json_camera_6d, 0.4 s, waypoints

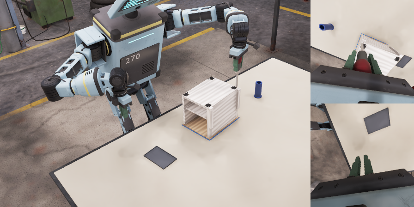R -148 53 1714, 10 81 57, 59 42 -69, 12. L 425 -187 1840, 8 81 58, -62 50 -60, 36. Base. Camera 1272, -10 -81 -57
{"right": {"position": [-0.148, 0.053, 1.714], "rotation": [0.802, -0.405, 0.439, 0.589, 0.415, -0.693], "gripper": 0.012}, "left": {"position": [0.425, -0.187, 1.840], "rotation": [0.778, 0.316, -0.543, -0.623, 0.498, -0.603], "gripper": 0.036}, "base": [0.000, 0.000, 0.000]}

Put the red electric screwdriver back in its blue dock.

{"right": {"position": [-0.149, 0.053, 1.714], "rotation": [0.802, -0.405, 0.439, 0.589, 0.416, -0.693], "gripper": 0.012}, "left": {"position": [0.450, -0.224, 1.850], "rotation": [0.777, 0.315, -0.545, -0.623, 0.500, -0.601], "gripper": 0.026}, "base": [0.000, 0.000, 0.000]}
